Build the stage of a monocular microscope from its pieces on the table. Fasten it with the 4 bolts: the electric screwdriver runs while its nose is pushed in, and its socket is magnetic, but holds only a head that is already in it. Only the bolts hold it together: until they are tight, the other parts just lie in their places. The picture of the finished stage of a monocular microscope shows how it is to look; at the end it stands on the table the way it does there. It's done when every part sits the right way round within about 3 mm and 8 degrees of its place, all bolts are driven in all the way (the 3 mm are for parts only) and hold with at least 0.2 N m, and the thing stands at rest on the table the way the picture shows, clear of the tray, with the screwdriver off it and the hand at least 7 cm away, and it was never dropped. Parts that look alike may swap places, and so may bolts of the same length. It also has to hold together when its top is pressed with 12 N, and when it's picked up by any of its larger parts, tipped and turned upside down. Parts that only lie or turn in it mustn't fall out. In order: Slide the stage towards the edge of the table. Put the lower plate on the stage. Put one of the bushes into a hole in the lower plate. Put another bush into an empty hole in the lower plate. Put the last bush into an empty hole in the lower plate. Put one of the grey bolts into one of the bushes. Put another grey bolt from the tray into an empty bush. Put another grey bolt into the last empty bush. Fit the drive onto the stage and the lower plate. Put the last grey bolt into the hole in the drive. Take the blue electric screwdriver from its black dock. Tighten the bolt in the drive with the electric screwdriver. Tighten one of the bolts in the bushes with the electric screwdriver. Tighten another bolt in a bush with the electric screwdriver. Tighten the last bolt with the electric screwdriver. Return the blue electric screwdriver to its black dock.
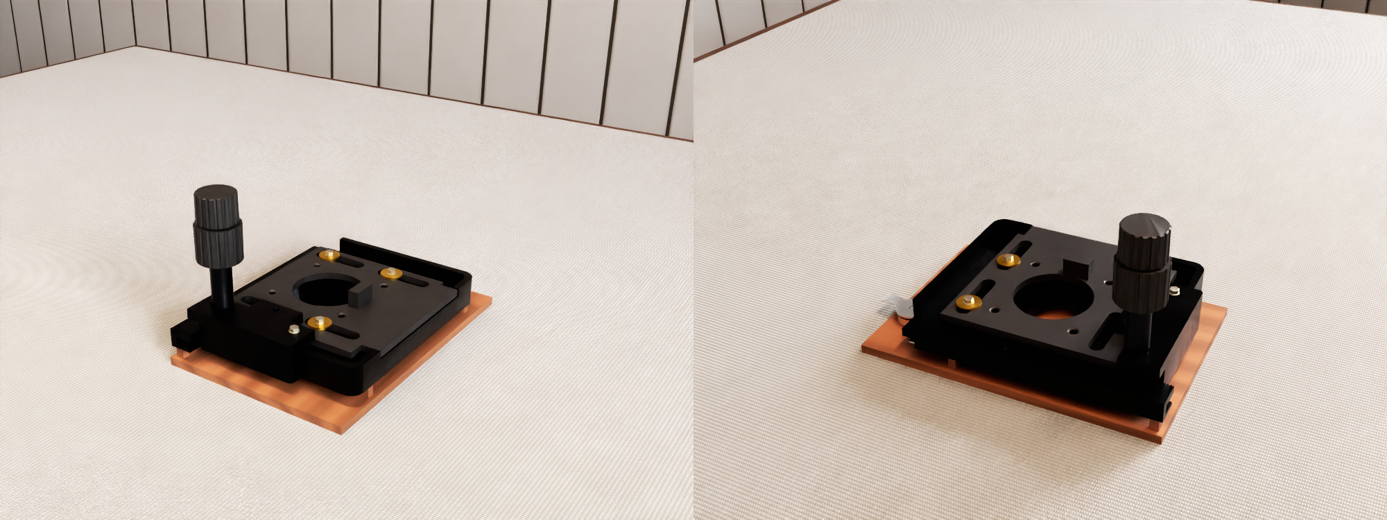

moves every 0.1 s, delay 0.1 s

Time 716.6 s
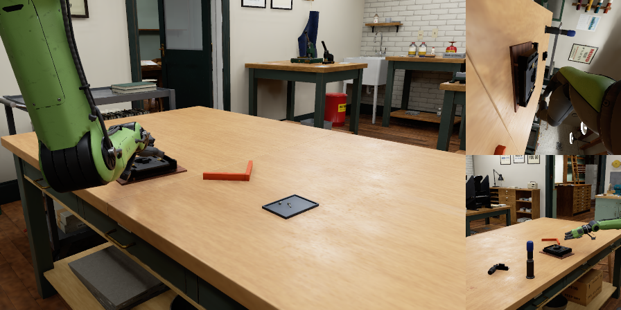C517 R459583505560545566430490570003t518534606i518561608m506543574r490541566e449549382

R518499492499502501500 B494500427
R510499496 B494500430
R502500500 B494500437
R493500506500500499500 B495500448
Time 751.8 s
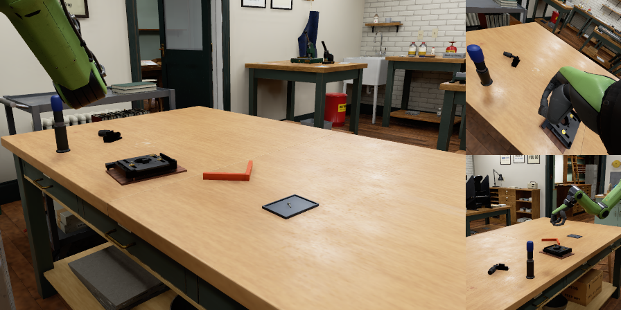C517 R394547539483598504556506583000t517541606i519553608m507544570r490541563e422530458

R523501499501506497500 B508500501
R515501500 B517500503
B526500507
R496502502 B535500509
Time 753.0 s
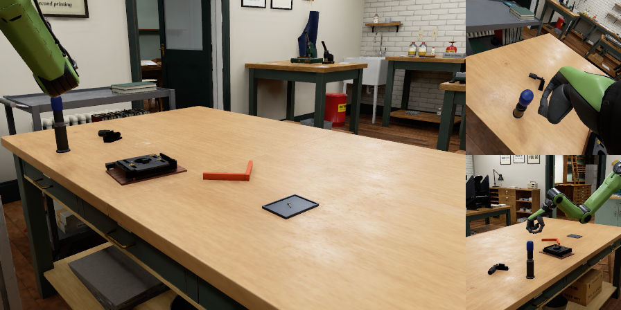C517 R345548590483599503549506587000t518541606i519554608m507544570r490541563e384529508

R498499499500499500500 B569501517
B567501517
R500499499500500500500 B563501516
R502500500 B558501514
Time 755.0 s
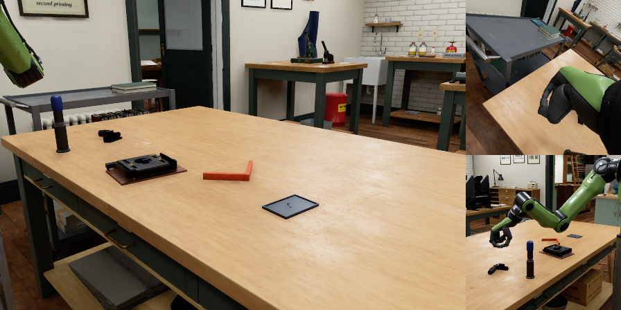C517 R303547626485599503544504589000t518541606i519554608m507544570r490541563e344529551

hold
R500500500
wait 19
Rt499500499
hold
hold
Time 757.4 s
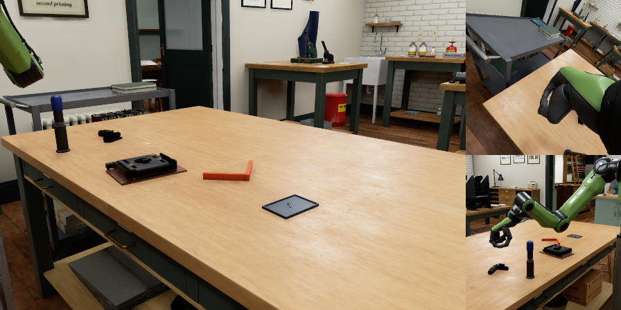C517 R303548626485599503544504589000t517541606i519554608m507544570r490541563e344529551

R500500499
R502505493499501500500
R504512485497502499500
R506522475494503498500
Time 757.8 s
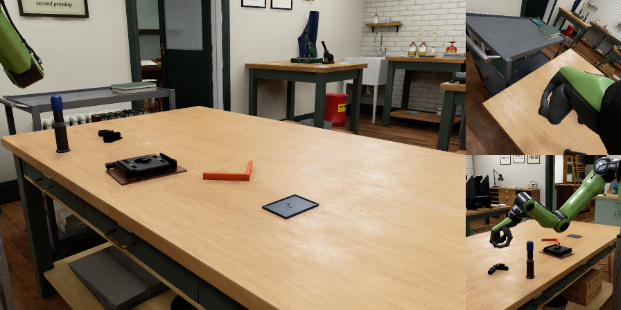C517 R304549624485599502545505589000t517541606i519553608m507544570r490541563e345531549

R508529467493504498500
R510533463492504498500
R511533461492504498500t501501500
R511531460492504498500
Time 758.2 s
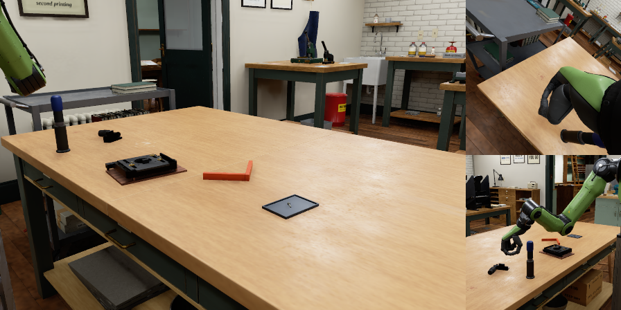C517 R308561610488599493550513585000t517541606i519553608m507544570r490541563e350537540

R511529460492503498500
R512527460493503497500
R514527459493503497500
R517526460493502497500
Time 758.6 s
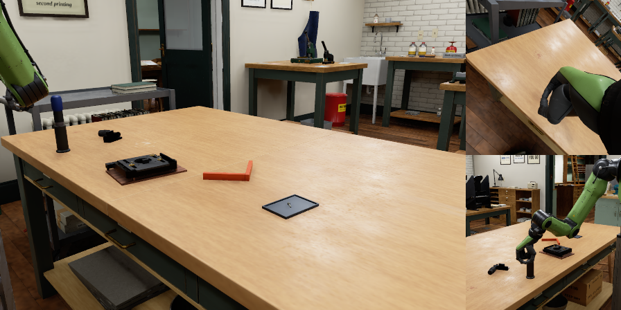C517 R313574592490598483555519581000t518541606i519553608m507544570r490541563e357542529

R520526460493502496500
R523524461493502495500
R526523462493501494500
R530520465494500493500
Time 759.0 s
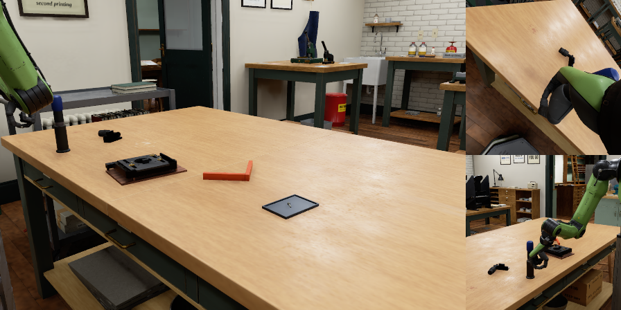C517 R323584575496596474559524577000t518541606i519553608m507544570r490541563e365544518

R533517467494500493500
R536514470495500492500
R539510473495499490500
R542508476495498489500
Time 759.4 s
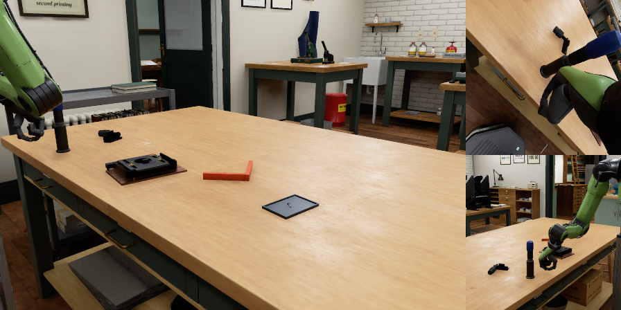C517 R338591561507594466561523576000t518541606i519553608m507544570r490541563e377542510

R544507479495497489500
R546505483495497488500
R548502486496497487500
R549498490496497486500
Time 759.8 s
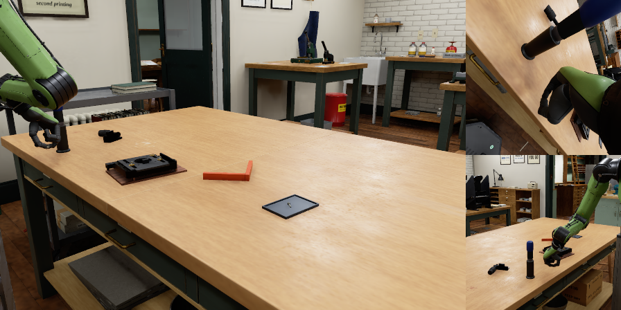C517 R358593552524589461562517577000t518541606i519553608m507544570r490541563e390535506

R549496493496496486500
R548495495496496486500
R549494496496497485500
R549492498496497485500
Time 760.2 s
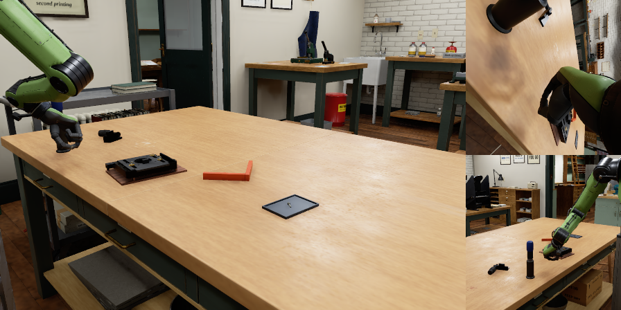C517 R379591549543580458560509579000t518541606i519553608m507544570r490541563e400526508

R548492500496497485500
R549492501496498485500
R550492501497498486500
R551493500497499487500
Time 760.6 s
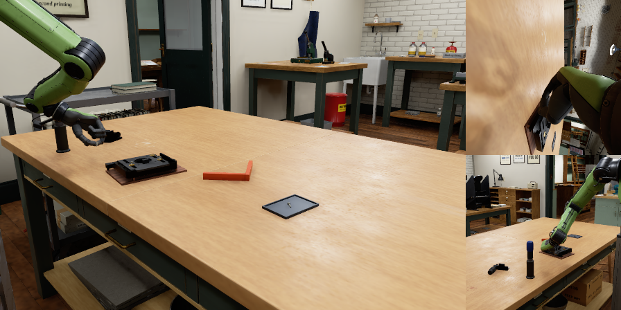C517 R401588549561566455559501581000t518541606i519553608m507544570r490541563e407517511

R551496498497500487500
R550499494498501489500
R549501492498502490500
R548504487498503492500
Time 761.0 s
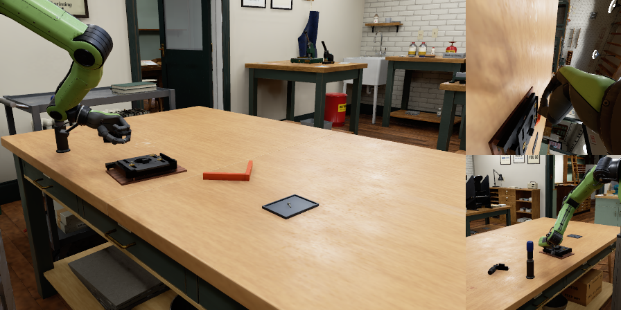C517 R423586548571552453559494581000t518541606i519553608m507544570r490541563e412511511

R546507483498504493500
R534509485499505496500
R520510490500505498500
R508508495
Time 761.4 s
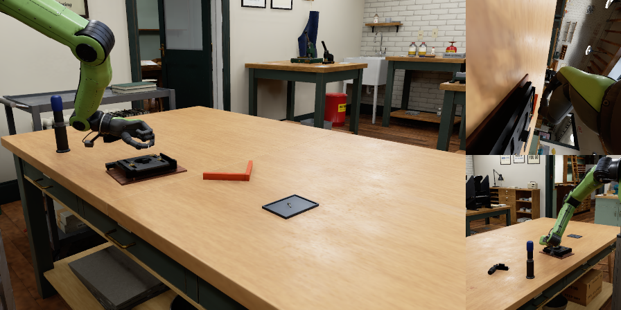C517 R440589541572545447563490577000t518541606i519553608m507544570r490541563e412511509

R502505498500502500500
hold
hold
hold
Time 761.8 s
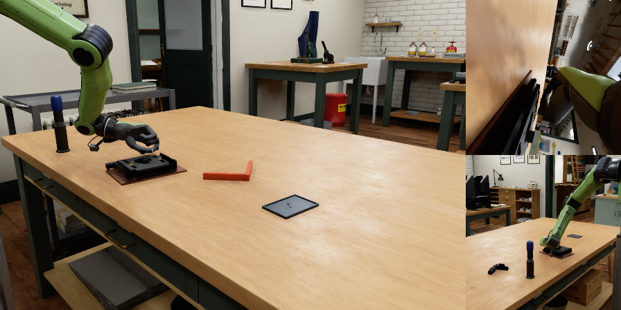C517 R441591540570545445565490575000t518541606i519553608m507544570r490541563e411512508

hold
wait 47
R499502501500501500500
R498504502500503500500
R499504501
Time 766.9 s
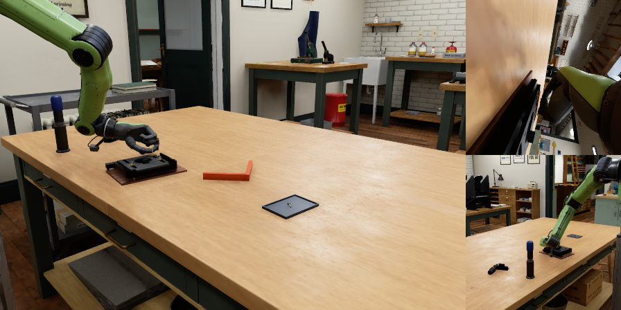C517 R441592541569545444567490574000t518541606i519553608m507544570r490541563e410514509

hold
hold
hold
hold
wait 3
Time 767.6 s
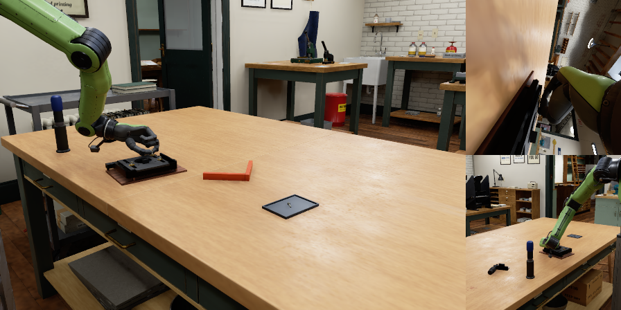C517 R441592541569545443567490574000t518541606i519553608m507544570r490541563e410514509

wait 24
R499500500
R498500500499501500500
hold
R500500500
hold
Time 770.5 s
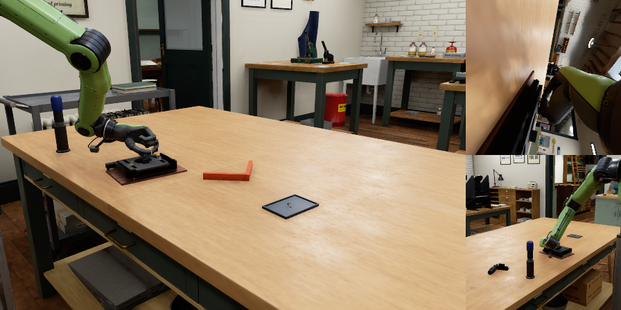C517 R440593541569544442568491573000t518541606i519553608m507544570r490541563e409515509

R500500500
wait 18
R500500500
R500501500500501500500
hold
hold
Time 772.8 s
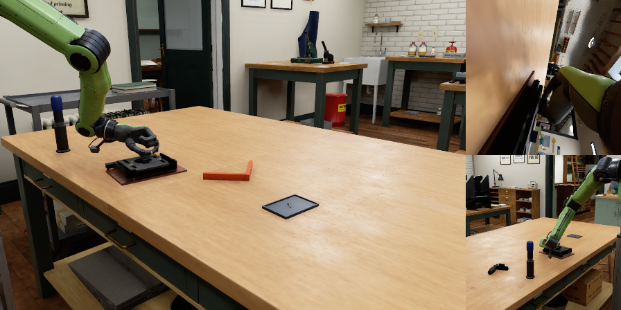C517 R440593541568544442568491573000t518541606i519553608m507544570r490541563e409515509

R500500499
R500501499
R500501500
hold
hold
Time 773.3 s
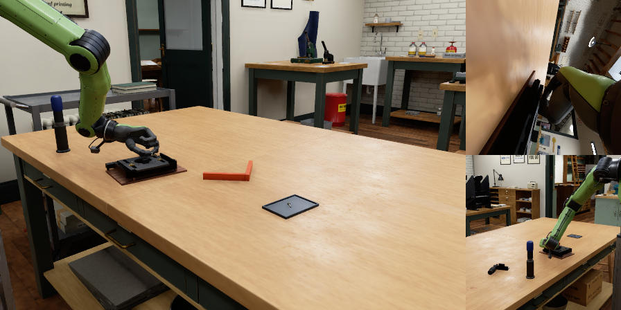C517 R440593541568544442568491573000t518541606i519553608m507544570r490541563e409515509

hold
hold
hold
hold
